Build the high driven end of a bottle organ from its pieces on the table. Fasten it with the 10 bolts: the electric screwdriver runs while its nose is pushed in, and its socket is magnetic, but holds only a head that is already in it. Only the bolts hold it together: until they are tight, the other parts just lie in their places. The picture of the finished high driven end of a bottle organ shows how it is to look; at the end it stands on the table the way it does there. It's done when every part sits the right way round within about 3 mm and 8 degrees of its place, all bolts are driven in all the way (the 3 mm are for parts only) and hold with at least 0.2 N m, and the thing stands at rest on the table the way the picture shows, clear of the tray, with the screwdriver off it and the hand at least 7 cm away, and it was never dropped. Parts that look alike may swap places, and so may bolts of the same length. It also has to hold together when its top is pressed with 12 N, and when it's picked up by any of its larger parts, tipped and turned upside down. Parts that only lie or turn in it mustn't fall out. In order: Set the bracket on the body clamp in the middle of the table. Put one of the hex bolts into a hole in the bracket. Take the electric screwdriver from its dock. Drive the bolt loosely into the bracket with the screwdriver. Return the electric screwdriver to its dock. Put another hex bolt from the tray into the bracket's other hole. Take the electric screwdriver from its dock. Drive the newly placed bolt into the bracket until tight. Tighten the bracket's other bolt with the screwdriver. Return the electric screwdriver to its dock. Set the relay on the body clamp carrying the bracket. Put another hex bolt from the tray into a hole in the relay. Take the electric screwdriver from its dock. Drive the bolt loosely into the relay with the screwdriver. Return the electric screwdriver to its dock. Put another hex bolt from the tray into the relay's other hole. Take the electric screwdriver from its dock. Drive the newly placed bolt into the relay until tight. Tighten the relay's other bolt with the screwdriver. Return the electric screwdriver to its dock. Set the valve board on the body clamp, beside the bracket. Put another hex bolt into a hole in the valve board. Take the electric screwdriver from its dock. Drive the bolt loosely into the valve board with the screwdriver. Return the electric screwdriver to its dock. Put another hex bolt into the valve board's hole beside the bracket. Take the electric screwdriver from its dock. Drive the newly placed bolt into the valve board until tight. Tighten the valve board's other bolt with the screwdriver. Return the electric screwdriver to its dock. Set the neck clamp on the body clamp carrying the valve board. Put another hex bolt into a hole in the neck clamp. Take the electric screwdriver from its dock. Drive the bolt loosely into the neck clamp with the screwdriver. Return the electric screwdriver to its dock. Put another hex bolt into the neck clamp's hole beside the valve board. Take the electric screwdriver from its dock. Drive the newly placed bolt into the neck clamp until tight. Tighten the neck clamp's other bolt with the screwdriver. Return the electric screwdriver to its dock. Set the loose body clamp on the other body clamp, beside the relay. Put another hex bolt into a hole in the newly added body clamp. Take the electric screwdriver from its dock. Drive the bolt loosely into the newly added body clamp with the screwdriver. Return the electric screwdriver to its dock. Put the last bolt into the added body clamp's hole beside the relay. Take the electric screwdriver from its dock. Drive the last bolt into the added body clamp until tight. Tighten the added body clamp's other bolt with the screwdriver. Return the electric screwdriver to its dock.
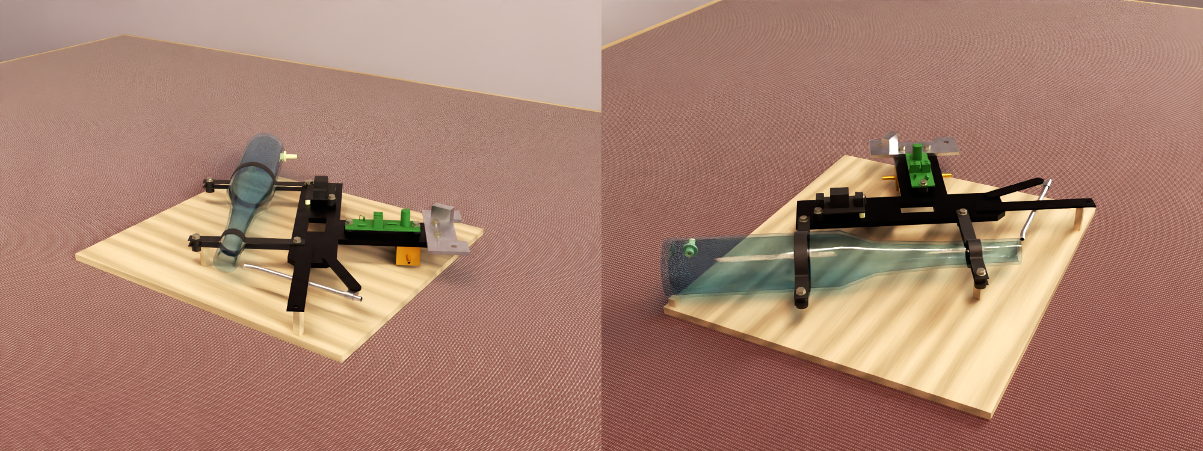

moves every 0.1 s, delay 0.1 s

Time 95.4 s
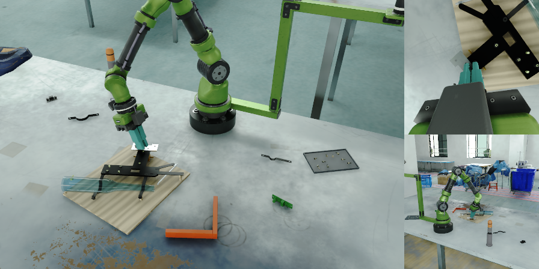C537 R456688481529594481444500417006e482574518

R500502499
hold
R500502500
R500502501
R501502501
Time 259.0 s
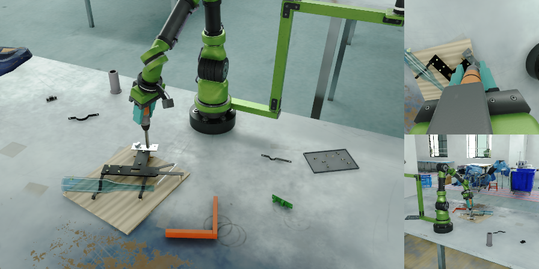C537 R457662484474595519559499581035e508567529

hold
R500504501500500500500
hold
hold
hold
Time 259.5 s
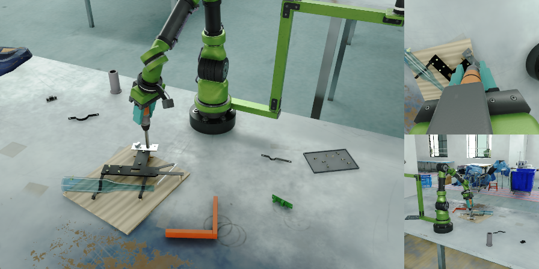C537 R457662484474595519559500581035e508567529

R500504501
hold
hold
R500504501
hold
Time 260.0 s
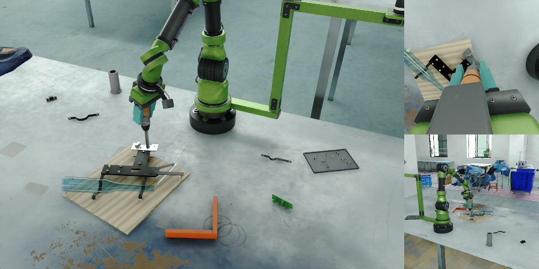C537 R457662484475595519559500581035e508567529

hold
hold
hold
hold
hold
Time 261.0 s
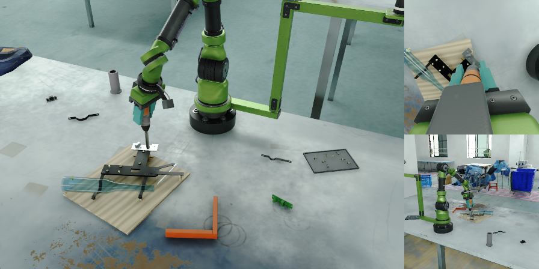C537 R457662484475595519559500581035e508567529

hold
hold
hold
hold
hold
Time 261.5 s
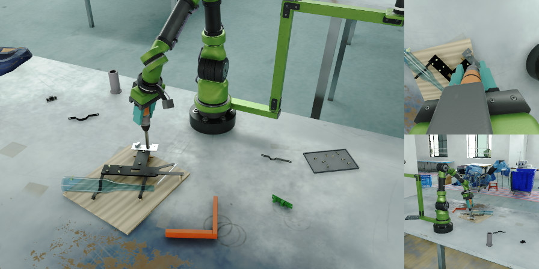C537 R457663484475595519559500581035e508567529

hold
R501504501
hold
hold
hold
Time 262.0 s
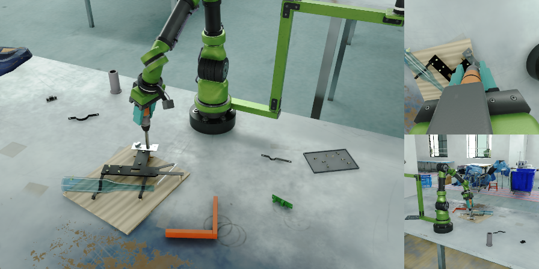C537 R457663484474595519559500581035e508567529

hold
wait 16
R500500501
R500498501500499500500
R500499500500497500500
R500500500500495500500
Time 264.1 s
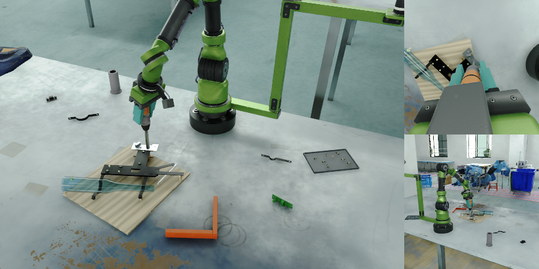C537 R457662484474595519558500581035e508567529

R500499500
R500498500
R500497500
R500496500
hold
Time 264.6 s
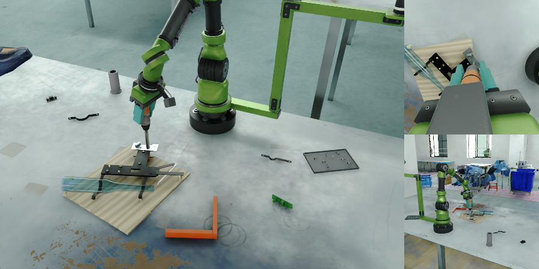C537 R457662484473595518555500584035e509567530

hold
R500499500
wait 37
R500496500
R500488500
R497483500
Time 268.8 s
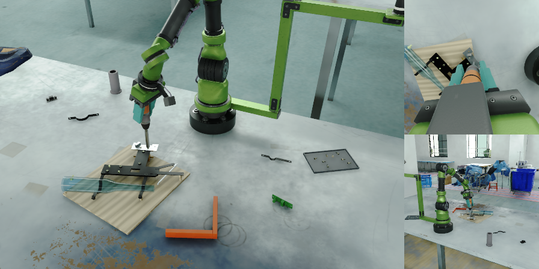C537 R457661484473595518555500584035e509567531

R491484500
R487489501
R486494501
R489497501
hold
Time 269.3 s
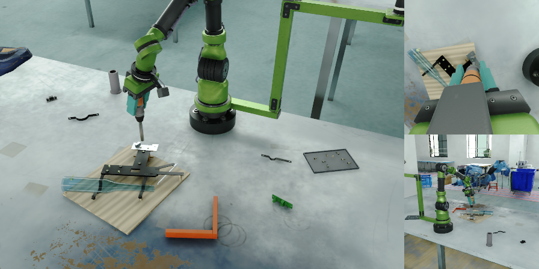C537 R453654484474595518555500584035e509567532

hold
hold
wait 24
R500503500
R500509499
R500512499
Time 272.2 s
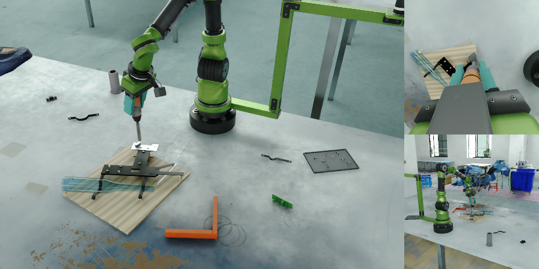C537 R451654484473595518555500584035e509567531

R500511500
R500508500
R500506500
R500503500
hold
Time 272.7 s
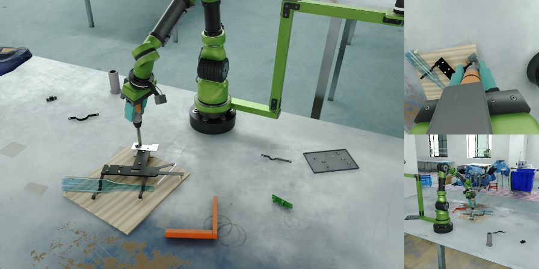C537 R451660484473595518555500584035e508567528

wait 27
R500500500
R500501500
R500502500
R500502500
R500502500
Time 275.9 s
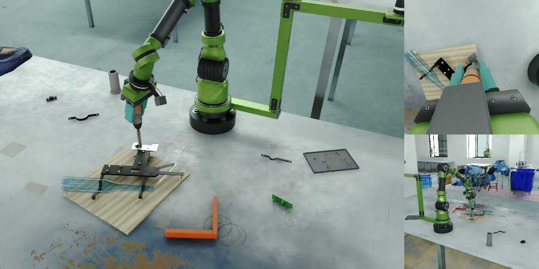C537 R451661484473595518555500584035e507567528

R501503500
R501504500
R500505500
R500505500
R500505501
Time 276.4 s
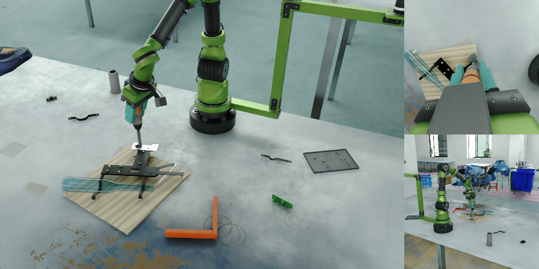C537 R451662484473595518555500584035e507567527

R501505500
hold
R500503500
hold
hold
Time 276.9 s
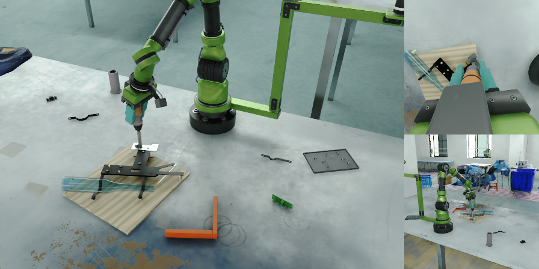C537 R451662484473595518555500584035e507567527

R500504500500500500500
hold
hold
hold
hold
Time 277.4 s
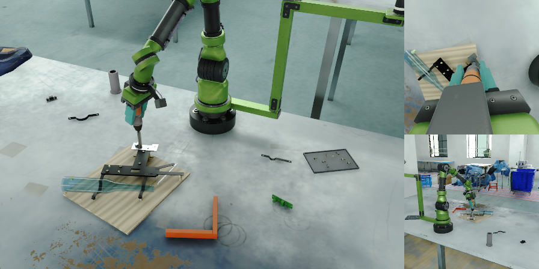C537 R451663484473595518555499584035e507567526

hold
hold
hold
hold
R501503501
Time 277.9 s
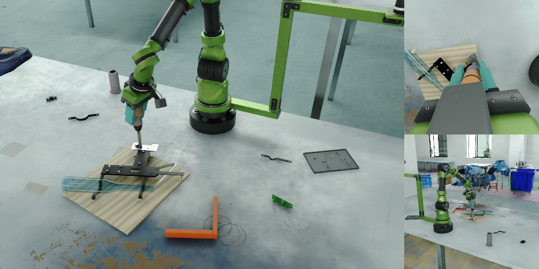C537 R451663484473595518554499584035e507567526

hold
hold
hold
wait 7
R501502500
R501499500
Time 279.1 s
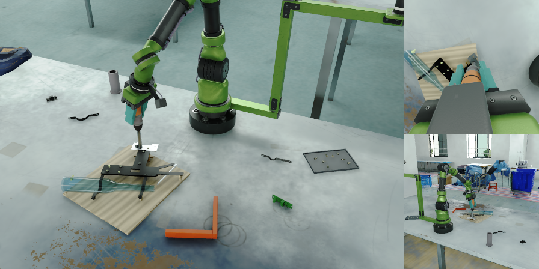C537 R451663484473595518554500584035e507567527

R500498500500498500500
R500500500500495499500
R500499500500495499500
R501498500500498500500
R501497500
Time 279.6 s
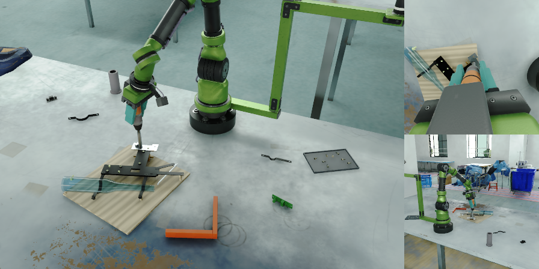C537 R451662484473595516550500586035e507567528

R500496500
hold
hold
R500499500
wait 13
R500495500
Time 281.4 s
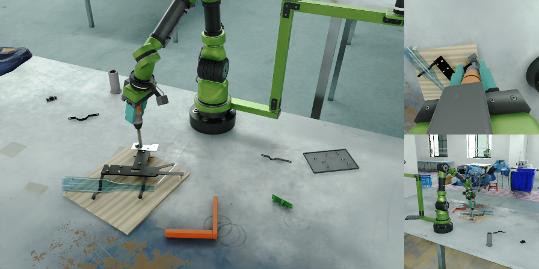C537 R451661484473595516550500587035e508567528

R500487499
R497481503
R490481512
R483482524
R478483533
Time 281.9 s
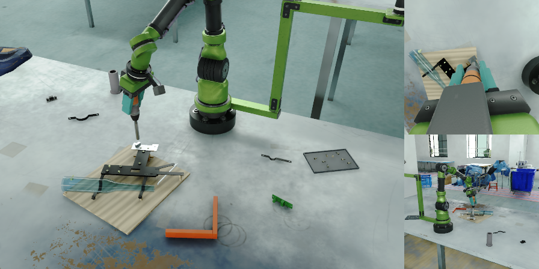C537 R448654488473595516550500587035e509567532

R474484540
R472485543500499500500
R472488544
R474491544
R476493543
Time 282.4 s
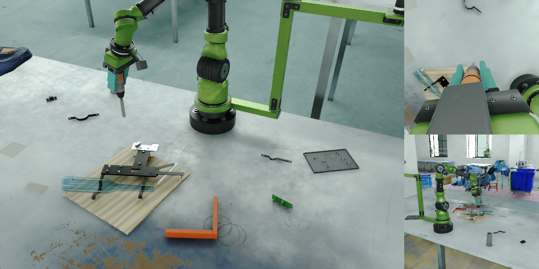C537 R434646509473595515549500587035e512567539

R478494544501499500500
R479494545
R479493545
R480493546
R483494548
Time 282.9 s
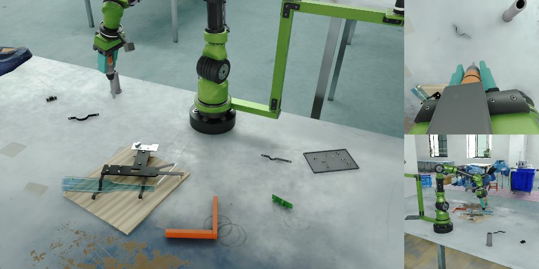C537 R422643533473595516548499588035e511567539

R487496550
R488497551
R488498551
R489497551501499500500
R491497551
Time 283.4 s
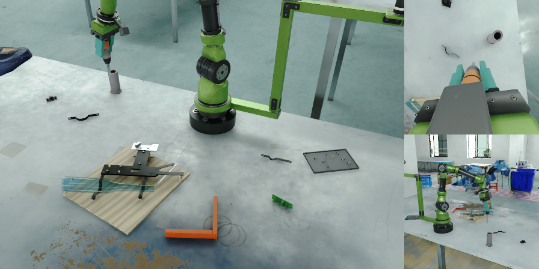C537 R414642560473595515548500588035e504567534

R493499550
R495501546
R496502539500499500500
R497502530
R498501522
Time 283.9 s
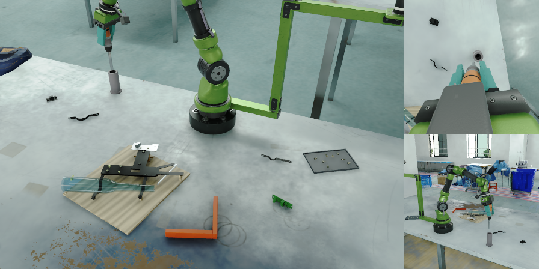C537 R410642584473595515547500588035e488570530

R499500513
hold
R500499501
hold
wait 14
R500504500
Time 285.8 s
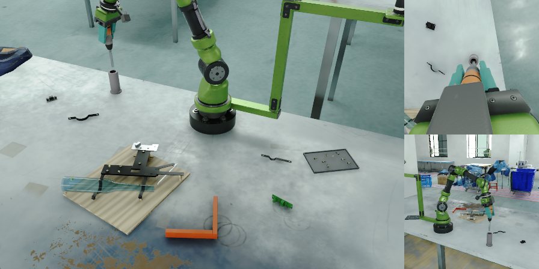C537 R410642588473595515547499588035e484572531

R500511500500500501500
R500519499
R499525499
R499530499
R500531499
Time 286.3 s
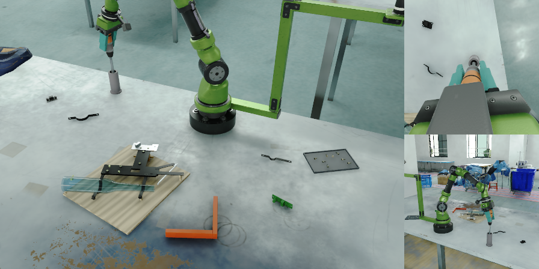C537 R409650588472595515547500588035e482573531

R500528500
R500524501e486507499
R501519501
R501514500
R501511500e492505497
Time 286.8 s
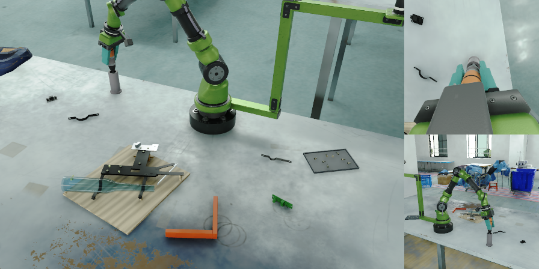C537 R409665588472595515547500588035e475576531

R500510499500500500521
R500507499
R501503500
hold
hold
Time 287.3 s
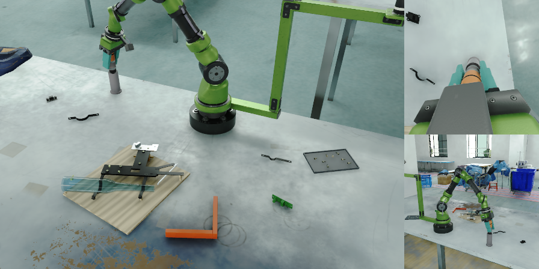C537 R409669588472595515547500588043e473577530

R500500500
hold
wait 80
R501498500500500500504
R503489498
R506478497500500500503
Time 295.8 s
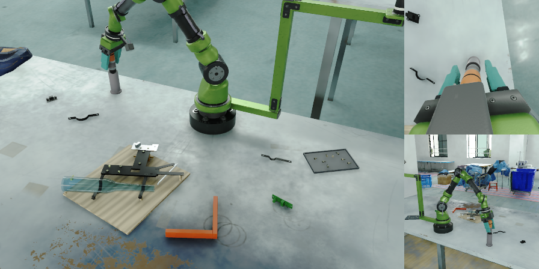C537 R410668588472595515547500588056e473577530

R508469496
R509464496500500500504
R509462496
R508460496
R504454497e519494500
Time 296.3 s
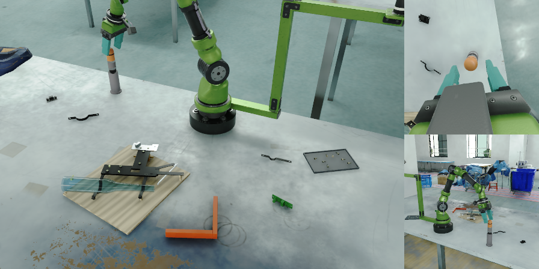C537 R414650586472595515547500588060e485572529

R496456498500501500500
R477475494501505500503
R460498491502508501503
R452513489503510502495
R452519489503511502500
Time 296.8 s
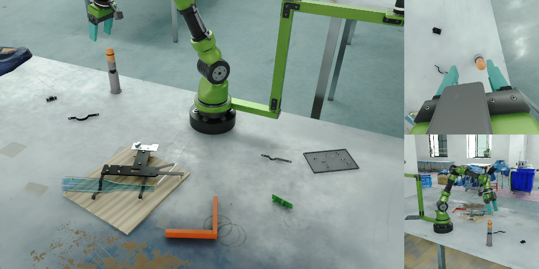C537 R404637583472594519554499584063e483572526

R452525488503510503500
R453530489503510503504
R455532491503510503500
R457533491503509504500
R459535491503508504500
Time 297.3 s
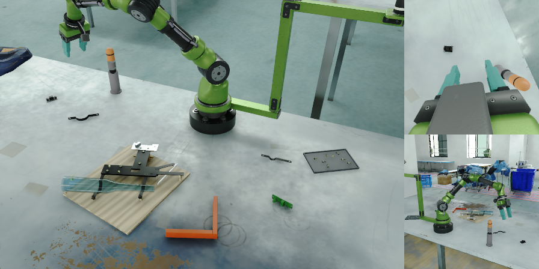C537 R382650577473592529568497573057e461587518

R460536490503508504500
R462537490502508504500
R464538491502508503500
R467539493502507503500
R472539495502506503500
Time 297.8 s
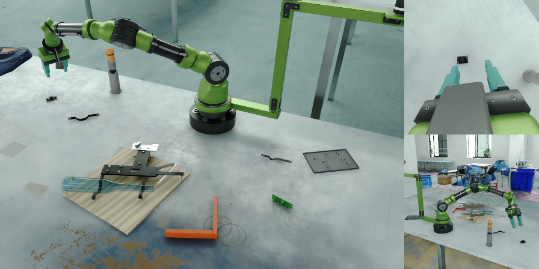C537 R359670571474589538579498561057e446608515

R478535497501504503500
R484529498501503503500
R489522499501502502500
R492516499
R496509499500501501500
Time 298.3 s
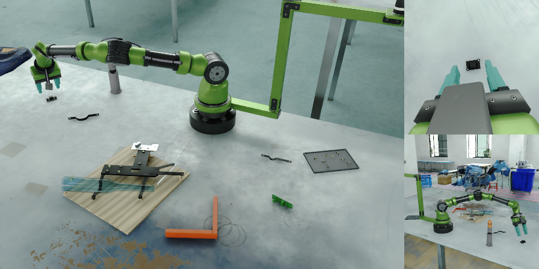C537 R350686570473587542583499555057e438624518

hold
R500500500500500500500
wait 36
R500500500500500500495
R499505501
R499512504500502500494
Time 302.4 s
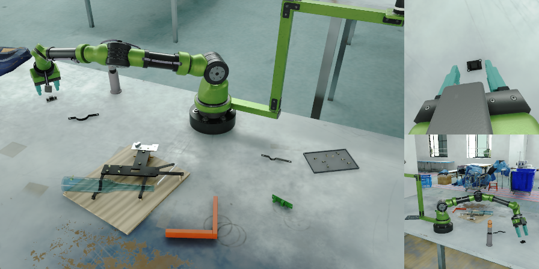C537 R350687569473587542584499555057e438626519

R499516506
R498516507
R497514506
R498512505500501500500
R499508503
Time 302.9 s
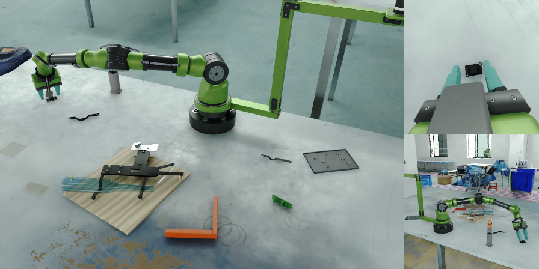C537 R349694572474587543585499553051e436632522

hold
hold
R500500500
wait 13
R500501501
R500502501500499501500
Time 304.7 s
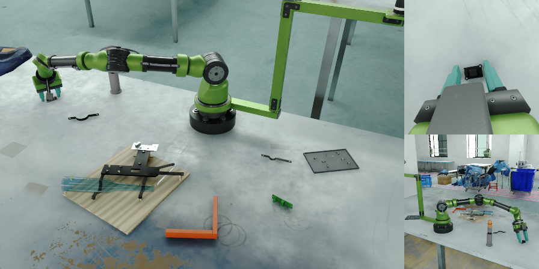C537 R348697573474587543585499552051e436633523

R500503501
hold
hold
R501503500499500500482
hold
hold
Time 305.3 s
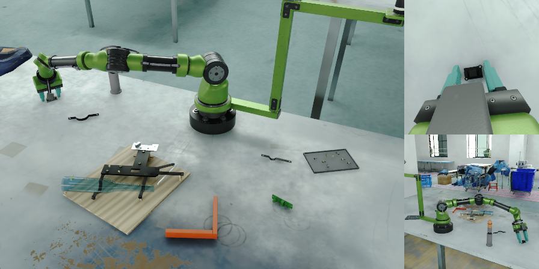C537 R348697573473586542585500553051e436633522

hold
R498503499500500500500
hold
hold
hold
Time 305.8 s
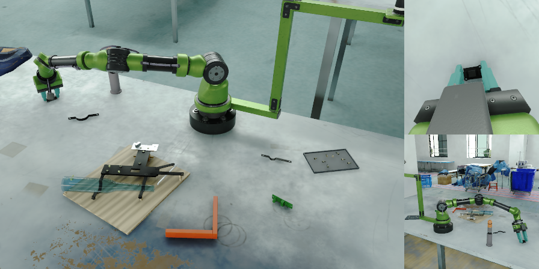C537 R349697573474587542585500553039e436633522

hold
hold
hold
Re500496505
hold
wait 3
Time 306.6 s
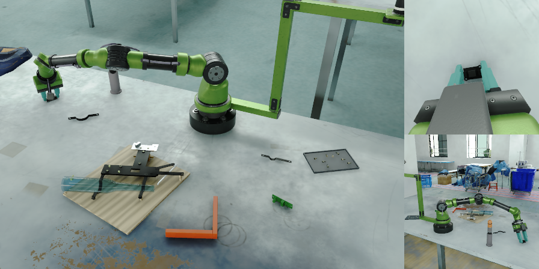C537 R349697573474587542585500553039e436631524

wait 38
R500501500
R500493500
R502484498500499500500
R509480490499494497500
R516484479498488494500
R523487468497482491500
R529490460497478488500
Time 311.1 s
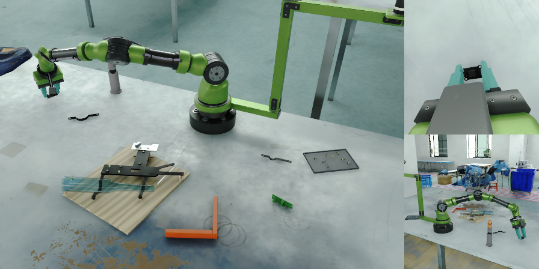C537 R352690569473588539579498561039e439622519

R532492456496475488500
R533494455496474489500
R532495454496474490500
R531497453495474490500
R531497454495474491500
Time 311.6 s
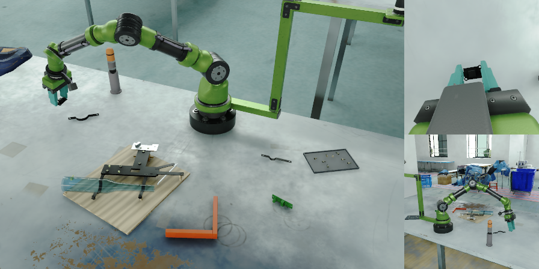C537 R369686546477595522543490590039e451601512

R531496454495473493500
R531497453494473494500
R531497454494473495500
R532497455494473496500
R532496456494472497500
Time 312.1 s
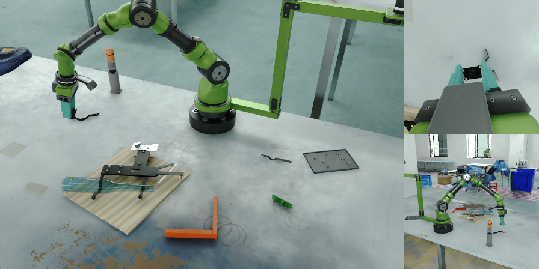C537 R386684522483598502494497600039e463588512

R532498456493472499500
R532499455493473500500
R533500455493473500500
R533500455493473501500
R533499455492474503500
